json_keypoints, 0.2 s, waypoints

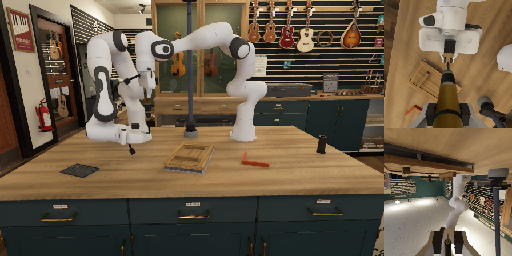R 403 -229 140, -34 93 -17, -94 -34 0, 16. L 400 -217 344, 0 -1 -100, -92 -40 1, 31. Camera 1476 -18 463, -97 2 -26, 2 100 -1
{"right": {"points": [443.8, -340.3, 159.8, 420.1, -223.0, 139.8, 386.3, -235.3, 139.7]}, "left": {"points": [400.4, -216.1, 463.8, 376.7, -227.0, 343.9, 423.2, -206.5, 343.6]}}

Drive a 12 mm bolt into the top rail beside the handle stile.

{"right": {"points": [448.9, -353.5, 159.7, 425.3, -236.2, 139.7, 391.4, -248.6, 139.6]}, "left": {"points": [397.4, -203.5, 466.8, 388.5, -208.5, 346.8, 406.8, -200.5, 346.8]}}
